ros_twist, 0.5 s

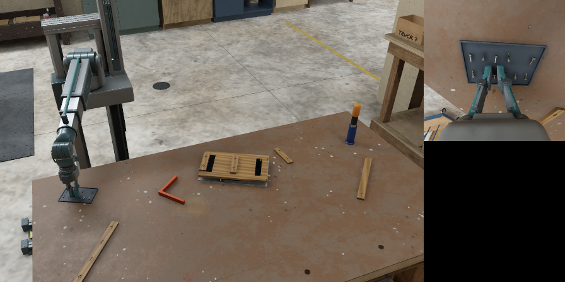R 629 -158 19, 1 0 -100, 36 93 0, 11. Base. Camera 2114 -33 1209, -78 27 -56, 34 94 -2

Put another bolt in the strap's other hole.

twist: {linear: {x: 0.000, y: 0.000, z: -0.002}, angular: {x: 0.00, y: 0.00, z: 0.00}}
gripper: {position: 0.006}
cmd_vel: {linear: {x: 0.000, y: 0.000}, angular: {z: 0.000}}
